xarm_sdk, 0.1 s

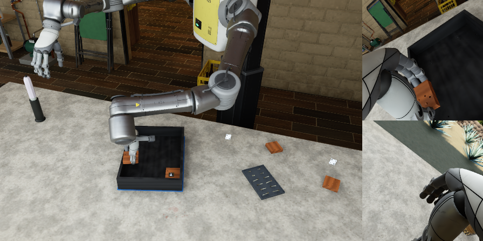R 809 27 321, 0 0 -100, 71 71 0, 79, tips 11 4 134, 25 98 136, 6 99 136, -11 99 131. L 632 389 97, 1 -1 -100, 35 94 -1, 46, tips 14 -23 134, 25 -84 135, 7 -85 135, -11 -86 131. Base. Camera 845 1207 863, -36 -72 -59, -90 44 0
right.set_servo_cartesian([808.6, 26.7, 321.3, 179.9, 0.2, 135.0])
right.set_gripper_position(645)
right.move_thumb(10.9, 3.6, 133.8)
right.move_index(24.9, 98.4, 135.6)
right.move_middle(6.1, 98.7, 135.6)
right.move_ring(-11.1, 99.1, 131.2)
left.set_servo_cartesian([631.5, 389.4, 97.1, -179.5, 0.6, 159.8])
left.set_gripper_position(375)
left.move_thumb(14.0, -22.7, 133.8)
left.move_index(25.4, -84.0, 135.1)
left.move_middle(6.6, -85.3, 135.0)
left.move_ring(-11.4, -85.7, 131.2)
base.move(0.0, 0.0, 0.0)

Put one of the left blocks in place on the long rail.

right.set_servo_cartesian([808.6, 26.9, 321.3, 179.9, 0.2, 135.0])
right.set_gripper_position(646)
right.move_thumb(10.4, 3.5, 133.7)
right.move_index(24.9, 98.1, 135.6)
right.move_middle(6.1, 98.9, 135.6)
right.move_ring(-11.1, 99.3, 131.2)
left.set_servo_cartesian([630.2, 403.2, 71.7, -179.8, 0.0, 152.3])
left.set_gripper_position(256)
left.move_thumb(15.0, -47.7, 126.8)
left.move_index(24.0, -67.8, 132.2)
left.move_middle(6.4, -79.2, 133.6)
left.move_ring(-11.4, -82.4, 130.9)
